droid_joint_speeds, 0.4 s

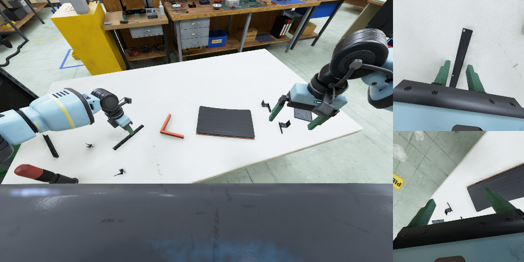R joints 113 65 -85 119 -86 95 -109, 419 -310 1022, 0 0 -100, 29 96 0, 110. L joints 93 48 -95 78 82 -70 -5, 538 350 799, -1 -1 -100, -60 -80 2, 37. Torso joints 455. Base. Head 0 56. Camera 155 0 1358, 56 0 -83, 0 -100 0

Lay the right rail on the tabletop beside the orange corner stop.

[0.00, 0.00, 0.00, 0.00, 0.00, 0.00, 0.00, 0.00, -0.08, -0.05, 0.00, -0.07, -0.03, 0.07, -0.02, 0.70, 0.000, 0.000, 0.000, 0.000, 0.00, 0.00]
